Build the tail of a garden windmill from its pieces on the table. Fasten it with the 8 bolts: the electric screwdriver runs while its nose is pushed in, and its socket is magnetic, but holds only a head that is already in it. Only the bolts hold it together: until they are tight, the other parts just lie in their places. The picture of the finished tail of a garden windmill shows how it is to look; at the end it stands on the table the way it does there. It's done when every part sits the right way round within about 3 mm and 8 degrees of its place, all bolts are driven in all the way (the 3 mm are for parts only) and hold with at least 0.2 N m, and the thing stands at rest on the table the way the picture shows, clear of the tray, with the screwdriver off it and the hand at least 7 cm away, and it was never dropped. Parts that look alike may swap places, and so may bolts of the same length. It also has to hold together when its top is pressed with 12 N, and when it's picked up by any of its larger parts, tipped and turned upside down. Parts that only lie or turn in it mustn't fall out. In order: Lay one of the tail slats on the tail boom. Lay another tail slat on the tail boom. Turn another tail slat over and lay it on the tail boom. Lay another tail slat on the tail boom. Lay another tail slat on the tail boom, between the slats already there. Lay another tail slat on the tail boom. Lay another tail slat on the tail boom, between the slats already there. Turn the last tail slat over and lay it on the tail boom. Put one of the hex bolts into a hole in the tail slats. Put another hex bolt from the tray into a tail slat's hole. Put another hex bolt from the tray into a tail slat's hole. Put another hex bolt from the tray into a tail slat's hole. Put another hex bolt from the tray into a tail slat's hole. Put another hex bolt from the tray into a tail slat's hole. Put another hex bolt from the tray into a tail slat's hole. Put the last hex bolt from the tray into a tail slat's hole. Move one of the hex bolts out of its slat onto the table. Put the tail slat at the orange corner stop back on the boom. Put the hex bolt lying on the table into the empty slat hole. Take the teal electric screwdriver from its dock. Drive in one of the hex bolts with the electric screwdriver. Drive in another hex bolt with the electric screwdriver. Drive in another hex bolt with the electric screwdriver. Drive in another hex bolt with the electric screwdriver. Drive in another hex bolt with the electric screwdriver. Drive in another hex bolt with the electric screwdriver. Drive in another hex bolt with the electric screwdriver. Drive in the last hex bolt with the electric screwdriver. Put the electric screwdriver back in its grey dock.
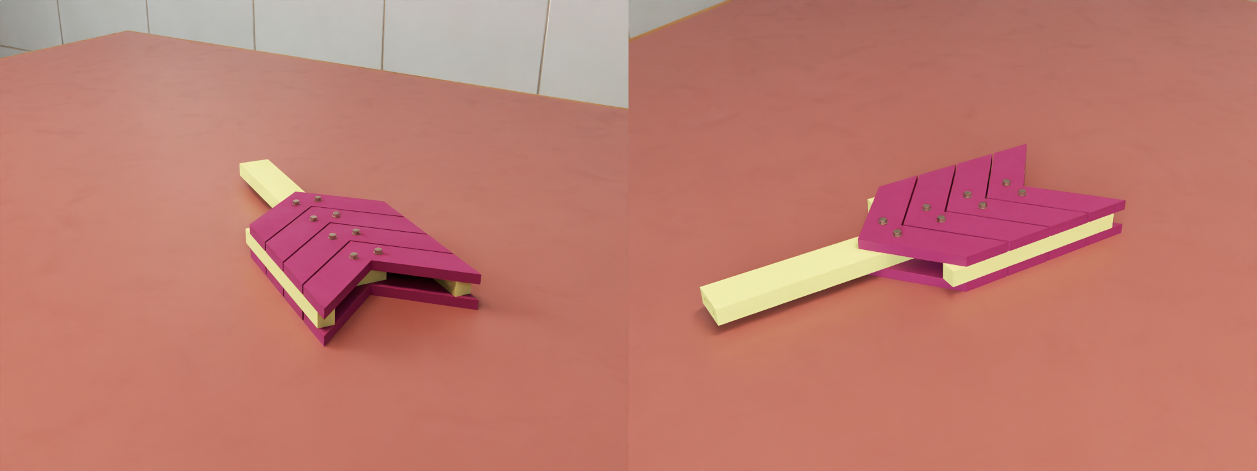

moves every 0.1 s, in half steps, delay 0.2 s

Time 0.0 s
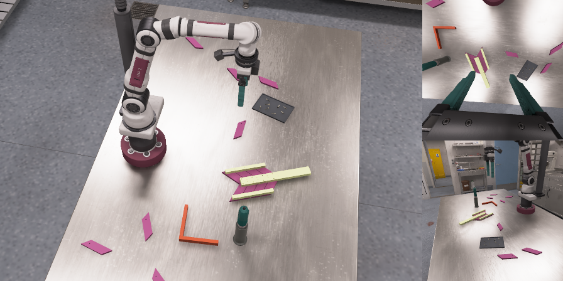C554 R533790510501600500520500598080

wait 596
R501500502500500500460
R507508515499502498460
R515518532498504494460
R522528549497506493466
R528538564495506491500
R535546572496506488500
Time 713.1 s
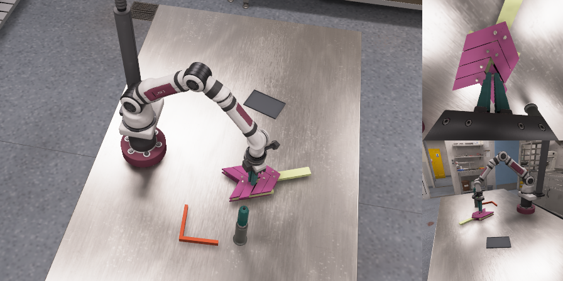C554 R544870476500600499548499412006

hold
hold
hold
hold
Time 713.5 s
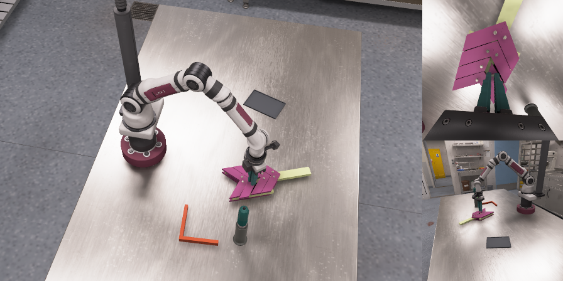C554 R544870476500600499548499412006

hold
hold
hold
hold
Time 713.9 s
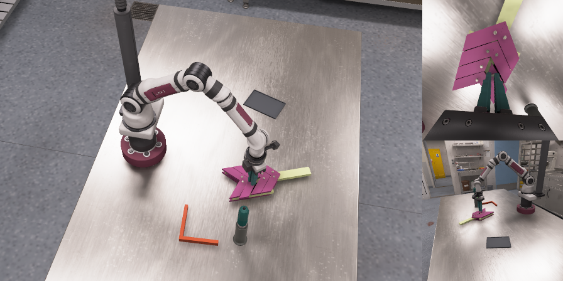C554 R544870476500600499548499412006

hold
hold
hold
hold
hold
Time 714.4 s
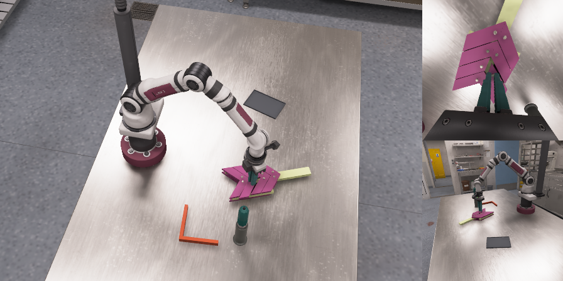C554 R544870476500600499548500412006

hold
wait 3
R500498500500502500500
R502498499
R502498499500504500500
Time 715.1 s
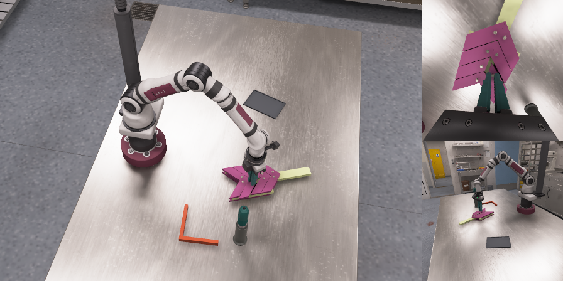C554 R544870476500600499548500412006

R502498499
R502496499500504500500
R502494499
R502492499
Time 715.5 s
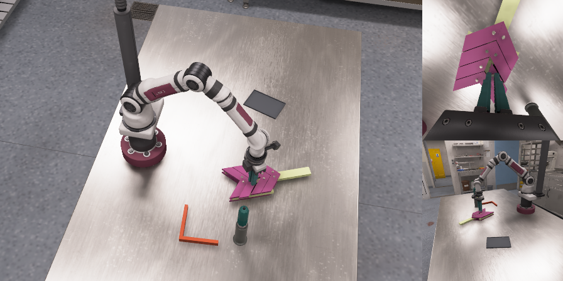C554 R544869476500600499545500411006

R500488500
R499482498
R498476497500498500500
R491472495500496500500
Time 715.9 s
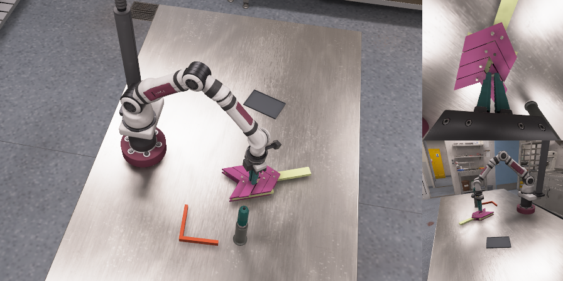C554 R544867476500600499545500410006

R481468492500492500500
R469466487502488499500
R462466482502486499500
R457472481502484499500
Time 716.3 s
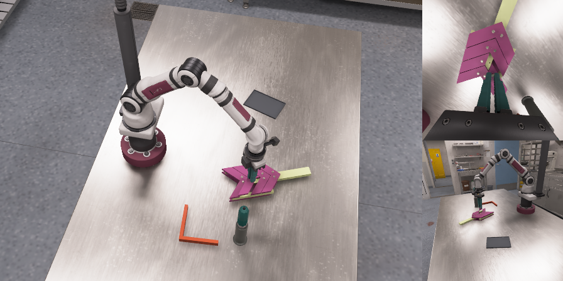C554 R542861475501600499547499412006

R451480480500482500500
R448490477500484500500
R446500471500484500500
R443510471500484500500
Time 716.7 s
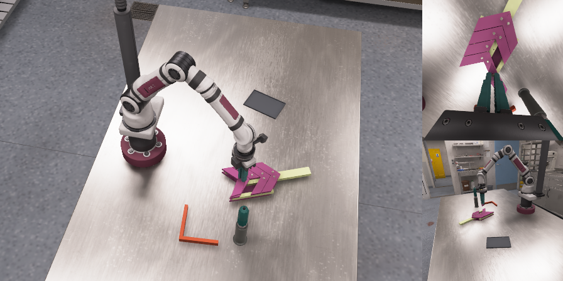C554 R533855471503600500558499418006

R443518474500484500500
R447526476500484500500
R453532476500484500500
R458536477500486497500
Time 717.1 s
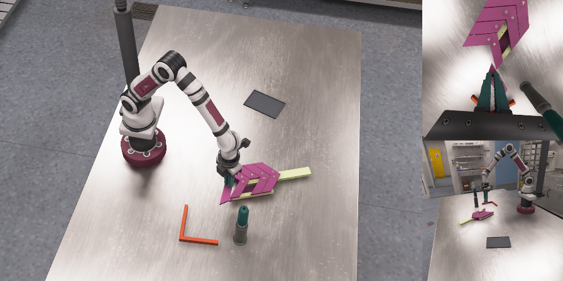C554 R521857465504600501567498426006

R461540477500486497500
R464544480499488498500
R468544485497488500500
R477538490500490500500
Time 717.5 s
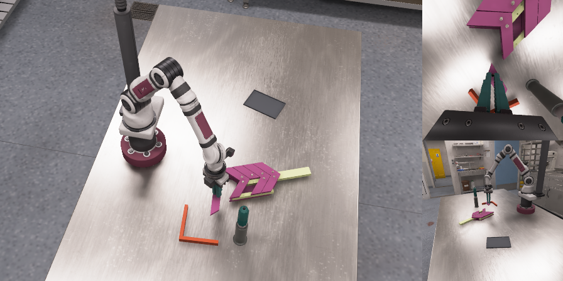C554 R511865460506600503575497434006

R485528494500492500500
R492514496
hold
R500500500
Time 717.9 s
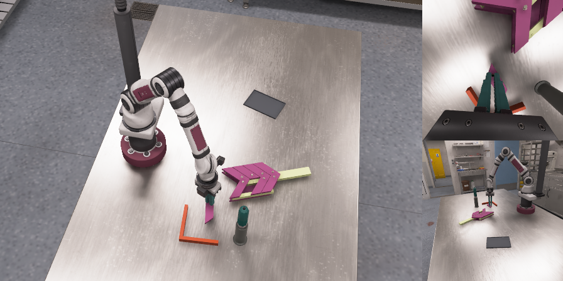C554 R506873457506600503580497440006

hold
hold
hold
hold
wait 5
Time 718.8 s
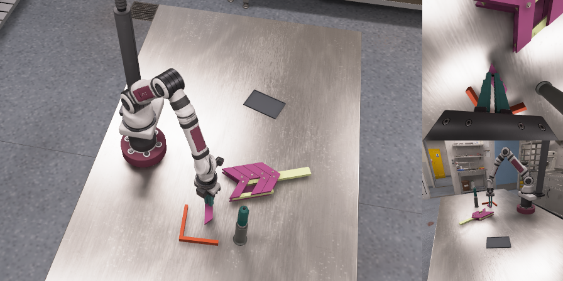C554 R506873457506600503580497440006

hold
hold
hold
hold
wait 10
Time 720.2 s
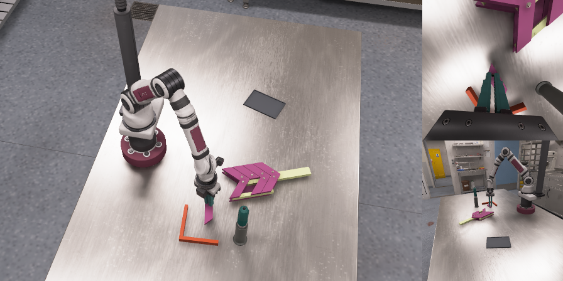C554 R506873457506600503580497440006

hold
hold
hold
hold
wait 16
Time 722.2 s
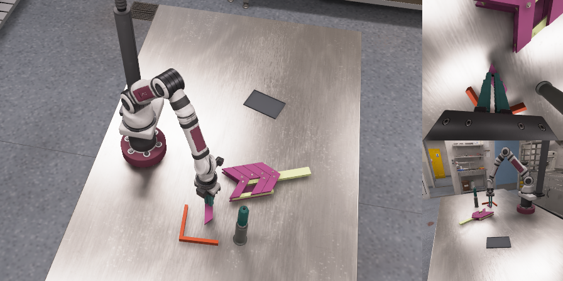C554 R506873457506600503580497440006

hold
hold
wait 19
R500504500
R500510500
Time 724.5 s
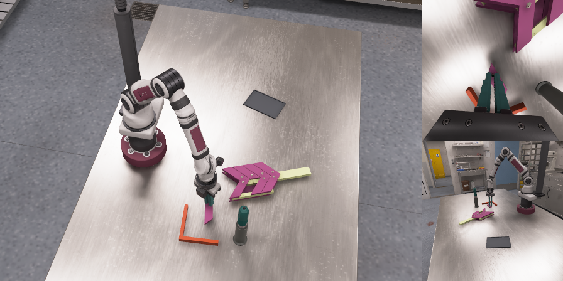C554 R506873457506600503580497440006

R500512500
R500512500
R501510502
R503508500502500496500
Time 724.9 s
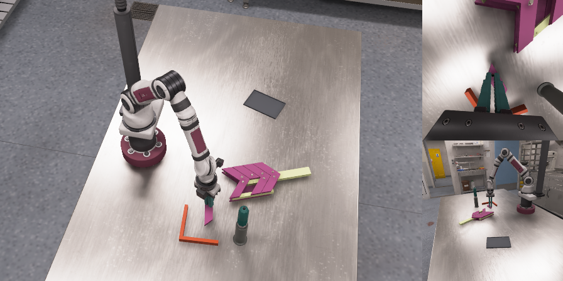C554 R506875457506600503580497440006

R500504500506500495500
R499502498511500491500
R499502498512500490500
R500502497512500490500
